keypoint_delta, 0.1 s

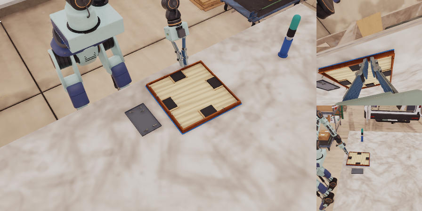R 107 1056 1123, 23 89 -40, 86 1 51, 10. Base. Camera 1099, -1 78 63, 100 1 0

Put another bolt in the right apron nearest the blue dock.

R491482489497504506503504514 B500500500
